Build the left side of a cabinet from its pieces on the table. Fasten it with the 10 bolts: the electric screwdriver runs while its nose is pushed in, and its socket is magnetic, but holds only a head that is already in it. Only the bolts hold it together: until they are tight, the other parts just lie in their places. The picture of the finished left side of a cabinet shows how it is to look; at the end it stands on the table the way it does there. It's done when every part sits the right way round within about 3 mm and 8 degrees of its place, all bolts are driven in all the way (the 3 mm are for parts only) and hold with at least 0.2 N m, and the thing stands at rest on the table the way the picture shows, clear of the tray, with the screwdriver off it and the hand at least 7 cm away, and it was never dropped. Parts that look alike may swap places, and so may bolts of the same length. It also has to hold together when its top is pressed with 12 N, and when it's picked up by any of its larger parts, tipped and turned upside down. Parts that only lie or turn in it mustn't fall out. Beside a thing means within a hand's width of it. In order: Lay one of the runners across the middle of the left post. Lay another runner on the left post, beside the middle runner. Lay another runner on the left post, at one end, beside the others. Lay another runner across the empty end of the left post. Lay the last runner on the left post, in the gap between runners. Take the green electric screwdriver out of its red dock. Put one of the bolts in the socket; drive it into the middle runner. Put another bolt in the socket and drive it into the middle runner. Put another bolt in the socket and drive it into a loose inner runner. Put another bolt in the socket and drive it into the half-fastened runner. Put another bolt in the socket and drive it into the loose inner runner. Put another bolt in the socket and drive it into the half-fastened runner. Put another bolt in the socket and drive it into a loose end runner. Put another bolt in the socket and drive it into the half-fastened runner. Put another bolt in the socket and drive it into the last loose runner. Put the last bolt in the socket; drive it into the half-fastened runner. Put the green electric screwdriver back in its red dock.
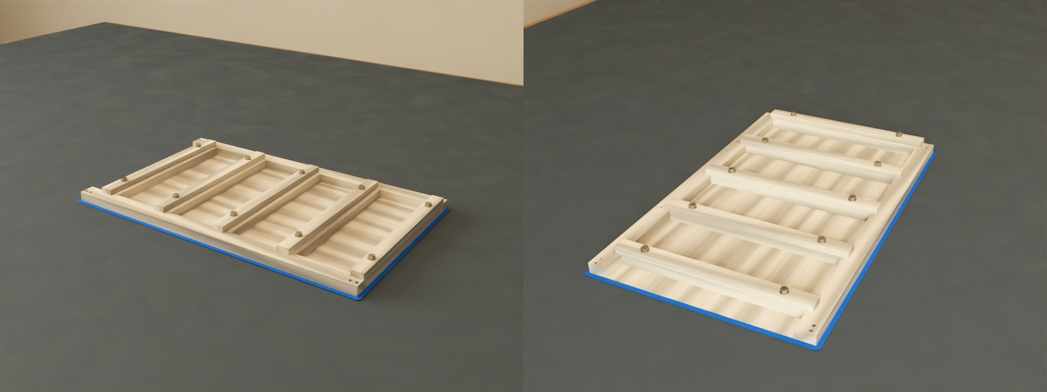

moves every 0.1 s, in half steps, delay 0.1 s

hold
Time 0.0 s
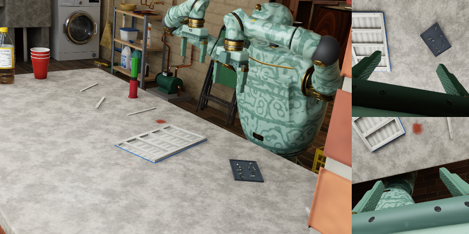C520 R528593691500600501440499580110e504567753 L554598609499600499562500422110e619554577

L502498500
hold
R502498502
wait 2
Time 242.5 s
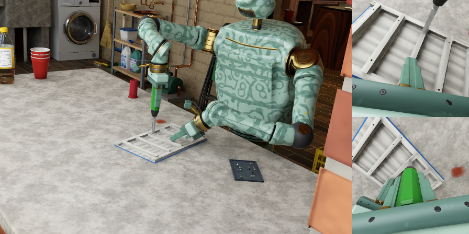C520 R495630643500600501468499595031e480567713 L511657627432565533543499590000e620632599

hold
hold
R500508500
hold
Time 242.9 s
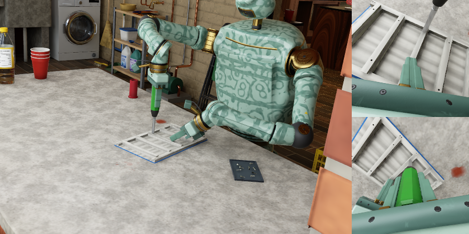C520 R495630643500600501468499595031e480567713 L511657627432565533543499590000e620632599

hold
R500508500
hold
hold
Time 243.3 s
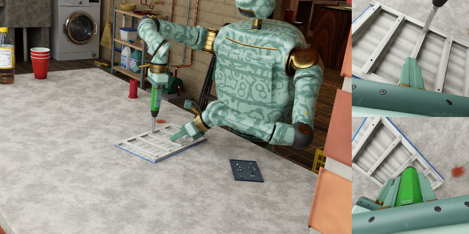C520 R495630643500600501468499595031e480567713 L511657627432565533543499590000e620632599

R500508500
hold
R500508500
hold
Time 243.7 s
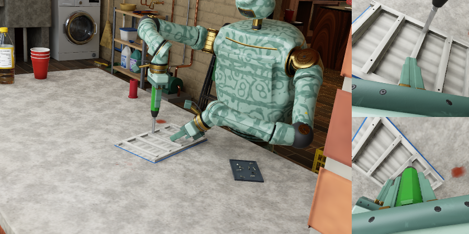C520 R495630643500600501468499595031e480567713 L511657628432565533543499590000e620632599

hold
R500508500
hold
hold
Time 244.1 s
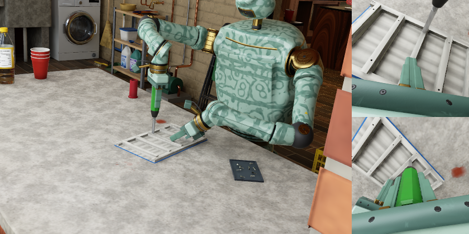C520 R495630643500600502467499594031e480567713 L511657627432565533543499590000e620632599

R500508500
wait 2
R500510500
hold
R500508500
hold
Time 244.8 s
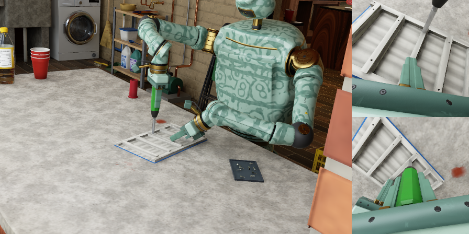C520 R495630643500600501468499595031e480567713 L511657628432565533543499590000e620632599

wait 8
R500510500
hold
R500508500
hold
hold
hold
hold
hold
hold
R500510500
hold
R500508500
hold
hold
hold
hold
Re506480500
Le500506506
